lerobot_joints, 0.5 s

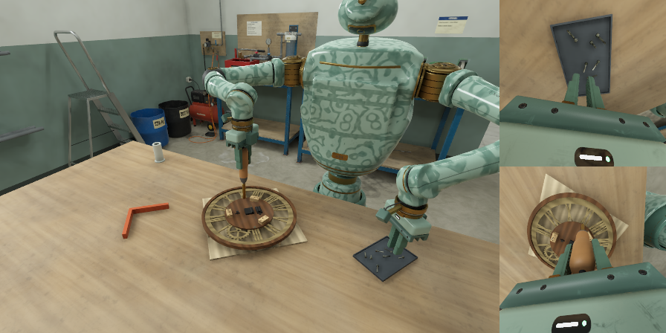R joints 94 54 -88 113 121 -108 9, 461 -244 174, 1 0 -100, -100 10 -1, 35. L joints 92 47 -109 105 -125 80 -13, 463 235 41, 1 0 -100, -78 -63 0, 15. Torso joints 286. Base. Camera 1099 160 578, -75 -45 -49, -51 86 -1
{"right_j1.pos": 94.0, "right_j2.pos": 53.9, "right_j3.pos": -87.5, "right_j4.pos": 112.8, "right_j5.pos": 120.7, "right_j6.pos": -108.1, "right_j7.pos": 8.9, "right_grip.pos": 31, "left_j1.pos": 91.6, "left_j2.pos": 47.3, "left_j3.pos": -108.9, "left_j4.pos": 104.8, "left_j5.pos": -125.1, "left_j6.pos": 79.9, "left_j7.pos": -13.1, "left_grip.pos": 13, "t1.pos": 286.3, "forward.pos": 0.0, "left.pos": 0.0, "turn_left.pos": 0.0}

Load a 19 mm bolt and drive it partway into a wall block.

{"right_j1.pos": 93.4, "right_j2.pos": 53.9, "right_j3.pos": -87.5, "right_j4.pos": 112.6, "right_j5.pos": 120.3, "right_j6.pos": -107.5, "right_j7.pos": 8.5, "right_grip.pos": 22, "left_j1.pos": 88.9, "left_j2.pos": 44.7, "left_j3.pos": -108.8, "left_j4.pos": 101.1, "left_j5.pos": -125.5, "left_j6.pos": 77.8, "left_j7.pos": -12.7, "left_grip.pos": 9, "t1.pos": 286.1, "forward.pos": 0.0, "left.pos": 0.1, "turn_left.pos": 0.0}
